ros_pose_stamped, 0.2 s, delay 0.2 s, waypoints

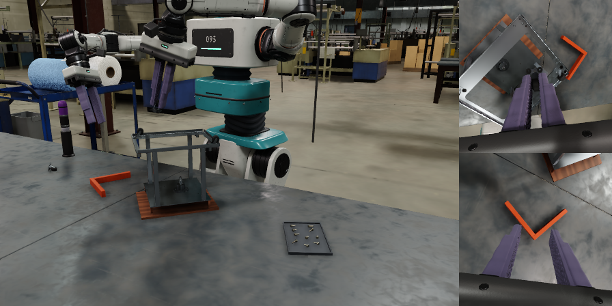R 540 -128 205, -2 39 -92, 87 47 18, 44. L 534 193 297, 2 -33 -94, 43 -85 31, 12. Base. Camera 1150 1012 459, -70 -65 -29, -68 73 0
right_pose: {position: {x: 0.5398, y: -0.1283, z: 0.2051}, orientation: {x: -0.488, y: -0.850, z: -0.168, w: 0.106}}
right_gripper: {position: 0.0437}
left_pose: {position: {x: 0.5335, y: 0.1928, z: 0.2967}, orientation: {x: 0.961, y: 0.220, z: -0.028, w: 0.166}}
left_gripper: {position: 0.0117}
base: {forward: 0.0000, left: 0.0000, turn_left: 0.000}

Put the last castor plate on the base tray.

right_pose: {position: {x: 0.5671, y: -0.2099, z: 0.1590}, orientation: {x: -0.432, y: -0.897, z: -0.088, w: 0.035}}
left_pose: {position: {x: 0.5665, y: 0.2012, z: 0.2742}, orientation: {x: 0.996, y: -0.025, z: 0.004, w: 0.080}}
left_gripper: {position: 0.0002}
base: {forward: -0.0003, left: 0.0001, turn_left: 0.000}
